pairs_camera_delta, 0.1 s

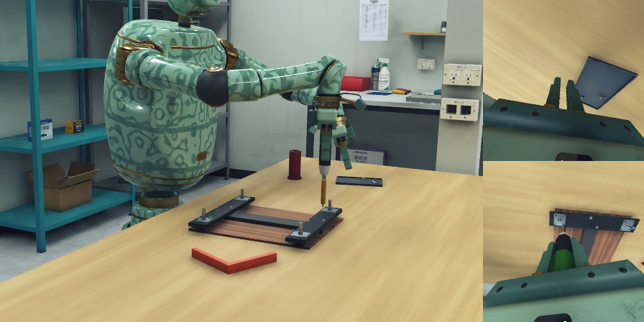R 214 -16 1743, -2 98 20, -11 20 -97, 30. L 336 14 2148, 24 96 -14, 18 9 98, 13. Base. Camera 502, 2 -98 -20

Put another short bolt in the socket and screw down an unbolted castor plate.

R: position x=+0 y=-1 z=+0 rotation rx=+0.0 ry=+0.0 rz=+0.1 grip=-29 | L: position x=+17 y=-3 z=+25 rotation rx=-0.4 ry=-22.7 rz=+5.5
